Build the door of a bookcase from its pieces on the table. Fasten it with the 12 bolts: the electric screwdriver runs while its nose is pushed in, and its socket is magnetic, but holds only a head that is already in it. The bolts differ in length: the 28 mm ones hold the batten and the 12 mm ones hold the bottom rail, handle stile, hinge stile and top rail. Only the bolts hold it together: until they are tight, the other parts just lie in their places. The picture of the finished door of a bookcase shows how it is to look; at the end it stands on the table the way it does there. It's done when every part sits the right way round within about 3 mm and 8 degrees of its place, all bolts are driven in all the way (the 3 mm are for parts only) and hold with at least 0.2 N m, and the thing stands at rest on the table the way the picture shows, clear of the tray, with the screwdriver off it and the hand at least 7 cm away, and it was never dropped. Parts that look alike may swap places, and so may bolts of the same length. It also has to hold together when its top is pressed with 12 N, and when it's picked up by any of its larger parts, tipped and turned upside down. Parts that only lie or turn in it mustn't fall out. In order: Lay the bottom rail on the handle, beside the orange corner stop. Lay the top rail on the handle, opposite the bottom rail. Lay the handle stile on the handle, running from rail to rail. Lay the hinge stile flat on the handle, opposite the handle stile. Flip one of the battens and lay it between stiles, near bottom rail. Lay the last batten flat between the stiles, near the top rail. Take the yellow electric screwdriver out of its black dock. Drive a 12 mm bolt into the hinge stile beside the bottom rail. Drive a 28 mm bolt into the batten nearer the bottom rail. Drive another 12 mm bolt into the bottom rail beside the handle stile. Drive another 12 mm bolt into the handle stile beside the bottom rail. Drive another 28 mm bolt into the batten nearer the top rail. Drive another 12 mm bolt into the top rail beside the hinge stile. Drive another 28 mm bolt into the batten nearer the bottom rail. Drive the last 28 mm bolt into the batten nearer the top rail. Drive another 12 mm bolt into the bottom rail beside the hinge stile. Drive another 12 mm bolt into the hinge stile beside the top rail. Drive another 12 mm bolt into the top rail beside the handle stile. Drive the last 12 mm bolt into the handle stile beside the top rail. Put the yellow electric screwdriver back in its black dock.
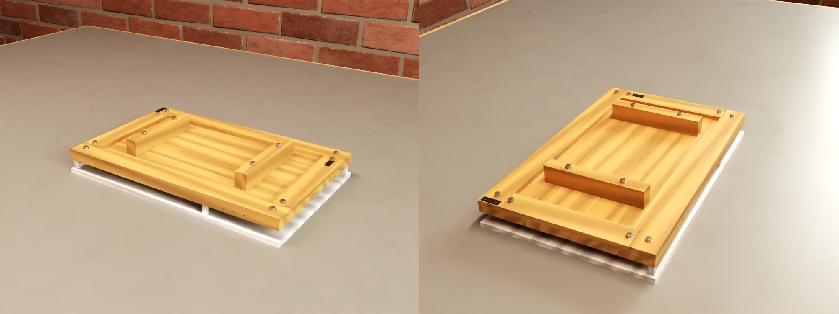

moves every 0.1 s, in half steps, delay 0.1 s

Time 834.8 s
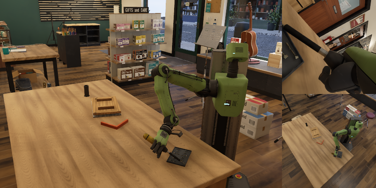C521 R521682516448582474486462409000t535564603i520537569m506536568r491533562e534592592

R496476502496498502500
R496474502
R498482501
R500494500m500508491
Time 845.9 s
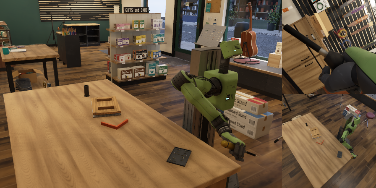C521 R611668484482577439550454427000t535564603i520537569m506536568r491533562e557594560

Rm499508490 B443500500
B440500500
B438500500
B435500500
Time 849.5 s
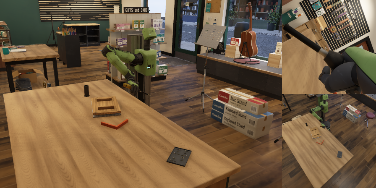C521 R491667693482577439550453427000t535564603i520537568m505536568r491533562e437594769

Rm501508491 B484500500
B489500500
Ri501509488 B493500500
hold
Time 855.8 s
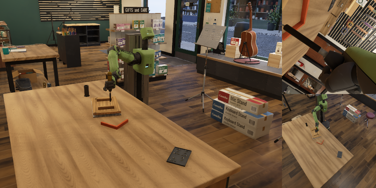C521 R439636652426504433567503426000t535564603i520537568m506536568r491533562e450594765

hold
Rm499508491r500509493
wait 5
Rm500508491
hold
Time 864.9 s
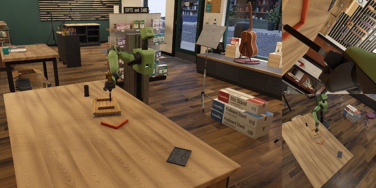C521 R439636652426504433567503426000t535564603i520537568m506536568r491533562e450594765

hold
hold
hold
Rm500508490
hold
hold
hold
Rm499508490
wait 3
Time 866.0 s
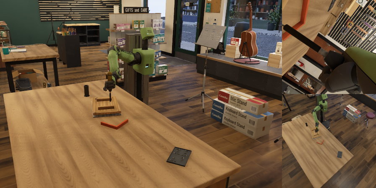C521 R439636652426504433567503426000t535564603i520537568m505536568r491533562e450594765

hold
hold
Rr499508493
hold
hold
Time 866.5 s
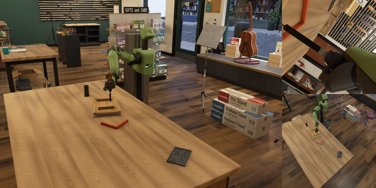C521 R439636652426504433567503426000t535564603i520537568m505536568r491533562e450594765

Rm500508491
hold
hold
hold
Rm501508490
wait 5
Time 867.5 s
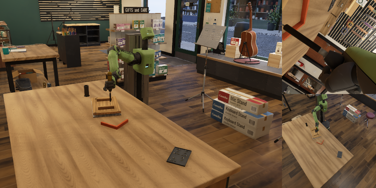C521 R439636652426504433567503426000t535564603i520537568m506536568r491533562e450594765

hold
Rm500508490
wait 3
Rm499508490
hold
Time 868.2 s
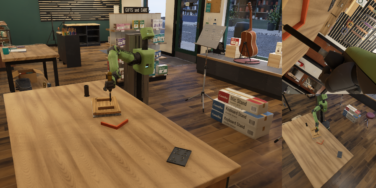C521 R439636652426504433567503426000t535564603i520537568m506536568r491533562e450594765

hold
hold
hold
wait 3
Rm500508490
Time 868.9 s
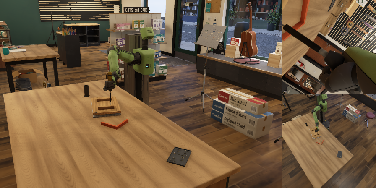C521 R439636652426504433567503426000t535564603i520537568m505536568r490533562e450594765

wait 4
Rm501508491
hold
Ri501510489
Rr500509493
hold
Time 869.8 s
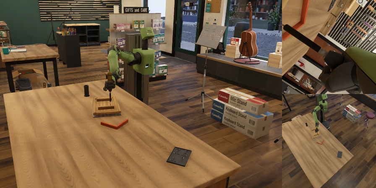C521 R439636652426504433567503426000t535564603i520537569m506536568r491533562e450594765

hold
Ri501509488m500507490
hold
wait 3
Rm499507490r499508493
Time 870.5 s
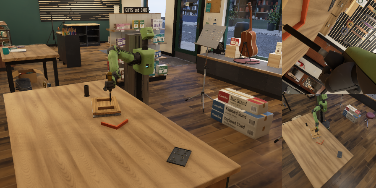C521 R439636652426504433567503426000t535564603i520537569m506536568r491533562e450594765

hold
hold
hold
hold
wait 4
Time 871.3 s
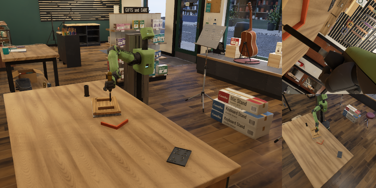C521 R439636652426504433567503426000t535564603i520537569m505536568r491533562e450594765

Rm500508491
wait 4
Rm501507490
hold
hold
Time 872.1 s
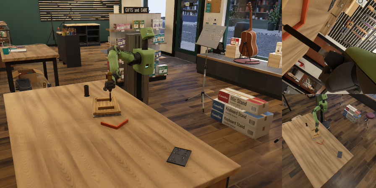C521 R439636652426504433567503426000t535564603i520537569m505536568r491533562e450594765

hold
hold
Rr499508493
hold
Rm500508490
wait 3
Ri502509488
hold
Rm499508491
hold
hold
Ri501509488
R498500505
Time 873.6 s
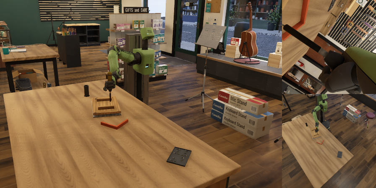C521 R439636652426504433567503426000t535564603i520537569m505536568r491533562e450594765

R497504510
R496508517502502499500
R496508517
R496506512m500507490
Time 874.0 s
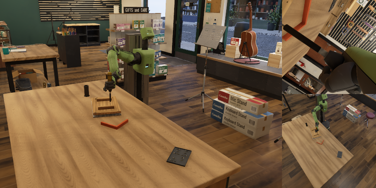C521 R439637654426504433567503426000t535564603i520537569m505536568r491533562e448594766

R499504507
hold
hold
R496498502
Rm501508490
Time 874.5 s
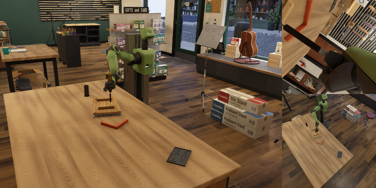C521 R439638655425504433567504426000t535564603i520537569m505536568r491533562e447594766

hold
hold
hold
hold
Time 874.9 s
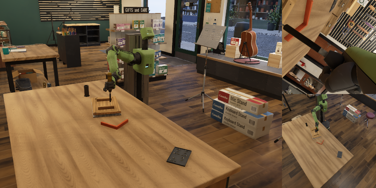C521 R439638655425504434567504425000t535564603i520537569m506536568r491533562e447594766

hold
hold
Rm500508491
hold
hold
hold
Rm499508490
Rr500508493
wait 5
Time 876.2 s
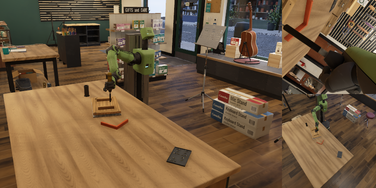C521 R439638655425504434567504425000t535564603i520537569m505536568r491533562e447594766

Rr499508493
hold
Rm500507490
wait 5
Rm501508491
hold
hold
hold
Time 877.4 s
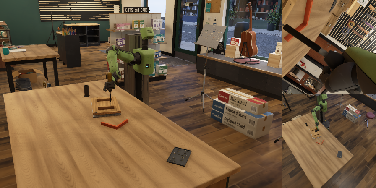C521 R439638655425504434567504425000t535564603i520537568m506536568r491533562e447594766

hold
hold
hold
Rm500507490
hold
hold
Rm499508490
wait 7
Rm500508491
hold
hold
hold
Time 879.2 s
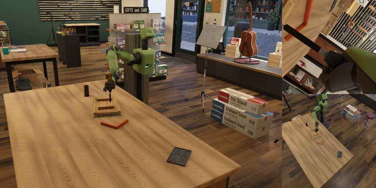C521 R439638655425504434567504425000t535564603i520537569m505536568r491533562e447594766

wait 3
Ri501509488
hold
Rm501508490
hold
hold
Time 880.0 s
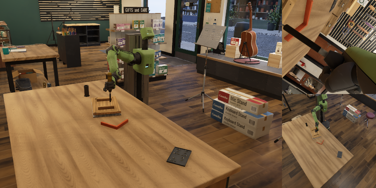C521 R439638655425504434567504425000t535564603i520537569m506536568r491533562e447594766

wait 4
Rm500507490
hold
hold
Rm499508490
hold
hold
hold
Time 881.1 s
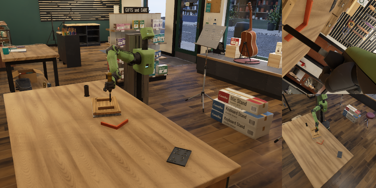C521 R439638655425504434567504425000t535564603i520537569m505536568r491533562e447594766

hold
hold
hold
Rm500508491
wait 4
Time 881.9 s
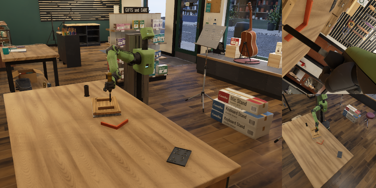C521 R439638655425504434567504425000t535564603i520537569m505536568r491533562e447594766

R499500503
R498502501501500497500m501508490
R498504501
hold
R501502502
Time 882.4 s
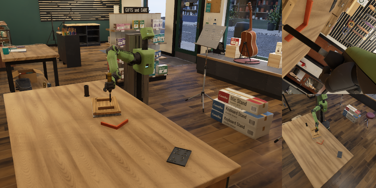C521 R439638655425504434567503425000t535564603i520537569m506536568r491533562e447594766

hold
hold
R498502501
Rm500507490
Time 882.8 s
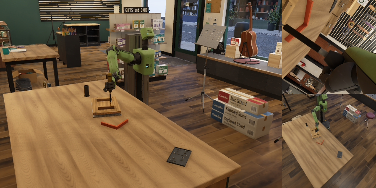C521 R439638655425504434567503425000t535564603i520537569m506536568r491533562e447594766

hold
R497500503
Rm499508490
hold
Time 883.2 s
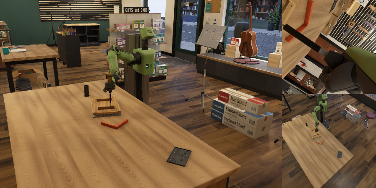C521 R439639655425505434566503425000t535564603i520537569m506536568r491533562e448595766

R498500501
hold
hold
hold
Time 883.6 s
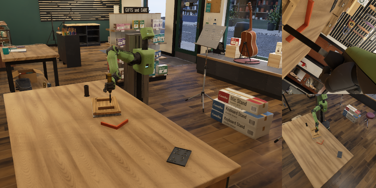C521 R439639655425505434566503425000t535564603i520537569m505536568r491533562e448595766

hold
Rm500508491
hold
R499502503
R499504503
R499508503500502500500
R498508501
R500508500
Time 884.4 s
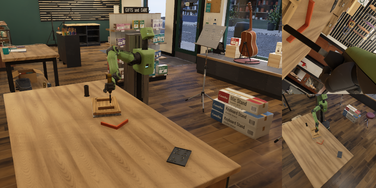C521 R439640655425504434566503425000t535564603i520537569m505536568r491533562e448595765

R501508502501500497500m501508490
R499508503
R499508503
R498508501500502500500
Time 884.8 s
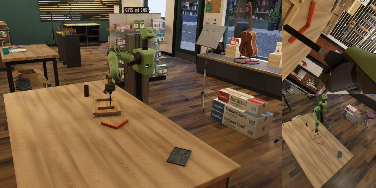C521 R439642655425505435566503425000t535564603i520537569m506536568r491533562e449596765

R499506503
R499504503
hold
R498502501m500507490
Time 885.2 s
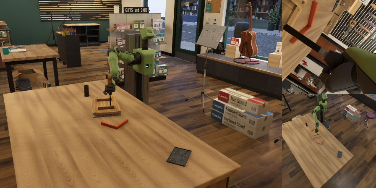C521 R439643655424504435565503424000t535564603i520537569m506536568r491533562e449597764

hold
hold
hold
Rm499508490
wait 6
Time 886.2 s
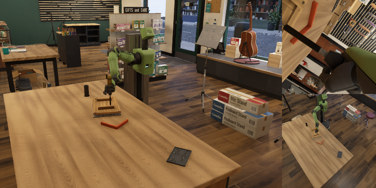C521 R438644655424505435565503424000t535564603i520537569m505536568r491533562e449597764

Rm500508491
hold
Ri502509489
hold
hold
Rm501508490
hold
hold
hold
Ri501509488
hold
Rm500507490
hold
hold
hold
Rm499508490
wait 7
Rm500508491
hold
hold
hold
Rm501508490
hold
hold
hold
